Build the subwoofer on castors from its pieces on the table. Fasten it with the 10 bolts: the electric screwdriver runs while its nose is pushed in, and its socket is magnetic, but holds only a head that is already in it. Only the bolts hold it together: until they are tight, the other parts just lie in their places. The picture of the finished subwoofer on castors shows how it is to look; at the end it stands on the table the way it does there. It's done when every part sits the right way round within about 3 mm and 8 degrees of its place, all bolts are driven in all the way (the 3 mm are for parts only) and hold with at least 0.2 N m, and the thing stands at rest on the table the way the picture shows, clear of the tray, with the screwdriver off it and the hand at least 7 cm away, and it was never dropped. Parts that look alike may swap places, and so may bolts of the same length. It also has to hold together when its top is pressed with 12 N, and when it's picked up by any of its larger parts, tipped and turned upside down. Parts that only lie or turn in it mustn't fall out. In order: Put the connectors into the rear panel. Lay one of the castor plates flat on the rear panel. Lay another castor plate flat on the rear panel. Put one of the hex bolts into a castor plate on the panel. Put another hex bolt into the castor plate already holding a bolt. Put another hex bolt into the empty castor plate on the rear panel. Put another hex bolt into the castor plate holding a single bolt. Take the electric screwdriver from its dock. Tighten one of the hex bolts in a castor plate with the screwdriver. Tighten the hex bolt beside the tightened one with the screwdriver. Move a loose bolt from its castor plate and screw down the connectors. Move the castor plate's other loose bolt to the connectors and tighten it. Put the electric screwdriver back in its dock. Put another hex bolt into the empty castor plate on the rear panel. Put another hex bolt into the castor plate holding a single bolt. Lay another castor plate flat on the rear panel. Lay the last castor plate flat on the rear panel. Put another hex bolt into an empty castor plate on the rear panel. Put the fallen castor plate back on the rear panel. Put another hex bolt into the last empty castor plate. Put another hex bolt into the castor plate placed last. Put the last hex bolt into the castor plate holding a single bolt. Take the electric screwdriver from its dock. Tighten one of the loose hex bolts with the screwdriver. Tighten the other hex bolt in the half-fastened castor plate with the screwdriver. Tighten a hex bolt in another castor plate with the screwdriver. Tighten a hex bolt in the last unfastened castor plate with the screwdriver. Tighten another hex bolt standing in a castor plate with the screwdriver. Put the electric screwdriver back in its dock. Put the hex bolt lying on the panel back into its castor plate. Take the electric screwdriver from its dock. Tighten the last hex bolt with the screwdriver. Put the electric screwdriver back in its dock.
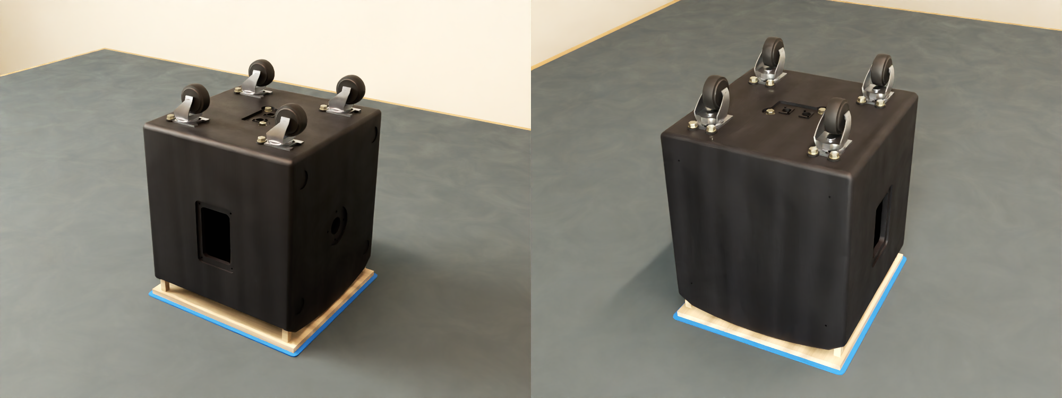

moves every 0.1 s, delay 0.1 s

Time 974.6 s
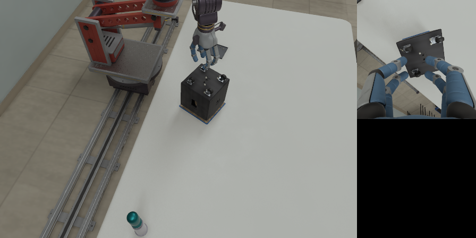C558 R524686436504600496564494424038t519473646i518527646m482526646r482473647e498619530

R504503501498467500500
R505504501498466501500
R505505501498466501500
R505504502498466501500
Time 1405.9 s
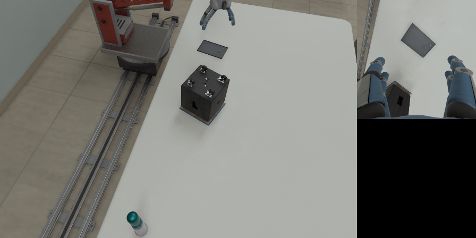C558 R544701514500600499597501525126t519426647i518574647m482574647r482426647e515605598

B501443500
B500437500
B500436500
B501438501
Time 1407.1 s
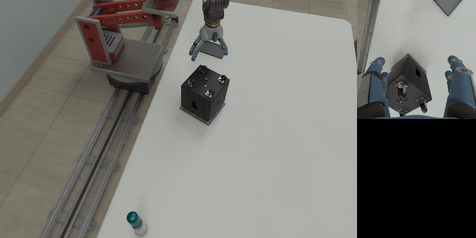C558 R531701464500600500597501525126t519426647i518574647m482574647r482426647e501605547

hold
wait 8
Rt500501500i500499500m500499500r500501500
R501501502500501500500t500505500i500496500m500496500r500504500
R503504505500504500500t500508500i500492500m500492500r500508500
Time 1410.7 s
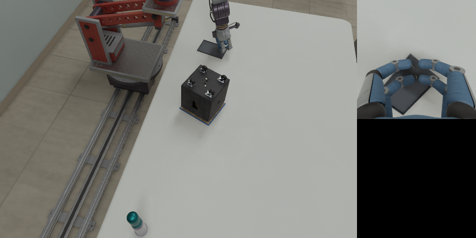C558 R560746521521597506528500404011t519485631i518512631m482512631r482488631e518603557

R499502500t500502498i500495497m500495497r500505497
Rt500505497i500491495m500491495r500509495
Rt500506497i500491495m500491495r500509495
Rt500501501i500504502m500504502r500496502
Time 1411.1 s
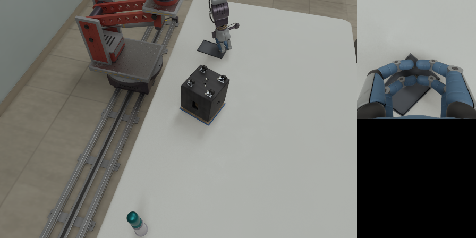C558 R559746522522597506528500404001t519489628i518506627m482507628r482493628e518604557

Rt500498503
hold
hold
hold
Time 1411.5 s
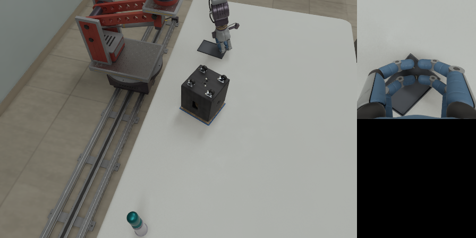C558 R559746522522597506528500404007t519488631i518511630m482511630r482489630e518604557

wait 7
R500501500
R500503500
R500505500
R499505500
R499505500
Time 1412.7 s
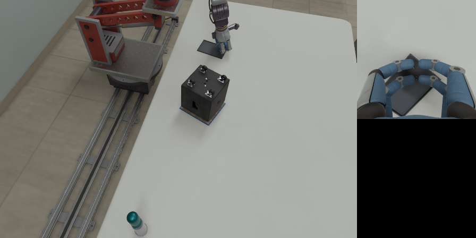C558 R559748522522597506528500404007t519488631i518511630m482511630r482489630e519604556

R499504500
R500503500
R500502500
hold
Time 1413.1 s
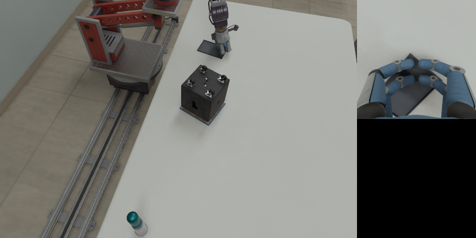C558 R559749522522597506528500404007t519488631i518511630m482511630r482489630e519605555

hold
hold
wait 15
R499500500500499499500
hold
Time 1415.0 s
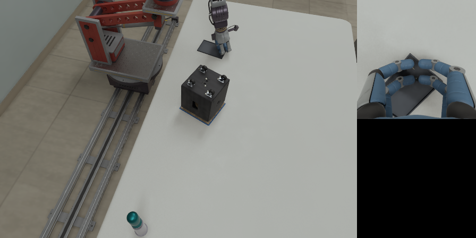C558 R559750522522597506529500404007t519488631i518511630m482511630r482489630e519606555

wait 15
Rt500502499
Rt500505499i500496500m500496500r500504500
Rt500506500
Ri500495500m500495500r500505500
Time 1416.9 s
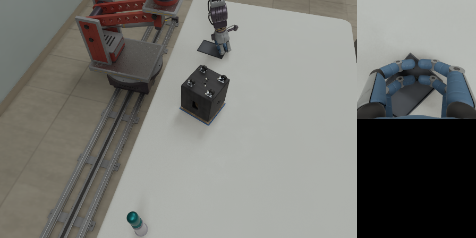C558 R559750522522597506529499404003t519492630i518510630m482510630r482490630e519605555

Rt500503500i500495500m500498500r500502500
Rt500499499i500499499m500498499r500502499
R500501500t500499499i500499499
hold
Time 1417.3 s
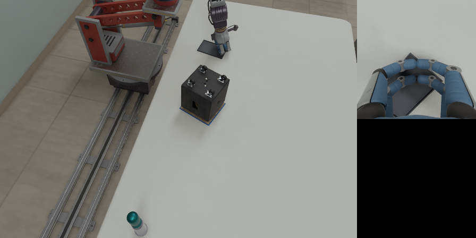C558 R559749522522597506529499404000t519493630i518507631m482509631r482491631e519605555

hold
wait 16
R500498500t500502499i500497498m500496498r500504498
R500495500
R500490499499501500500m500495497r500505497
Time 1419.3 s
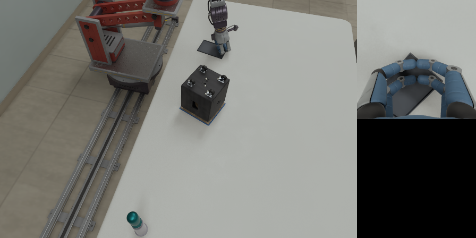C558 R559749522522597506529499404000t519493630i518507630m482509631r482491631e519605555

R499484497498502500500
R498477494496505500500
R497472490493509499500
R495470486490512498500
